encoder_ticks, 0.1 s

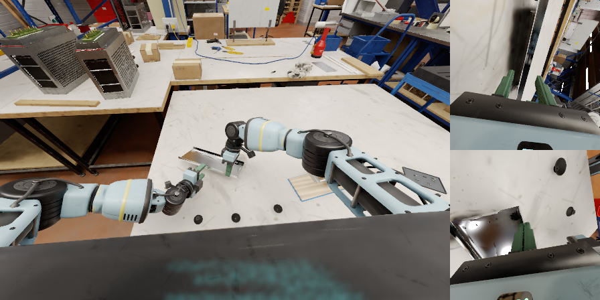R joints 83 9 -98 52 105 -79 -24, 477 -49 75, -37 18 -91, -82 40 41, 1. L joints 73 33 -113 102 -27 -51 19, 494 69 81, 82 -41 -41, 37 -18 91, 44. Torso joints 502. Base. Camera 112 -6 663, 65 -5 -76, -8 -100 0
2988,2147,934,2639,3240,1148,1773,1,2876,2420,762,3203,1737,1467,2263,44,502,0,0,2048

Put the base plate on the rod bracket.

2989,2147,934,2640,3239,1148,1775,1,2873,2406,768,3176,1737,1482,2268,44,502,0,0,2048
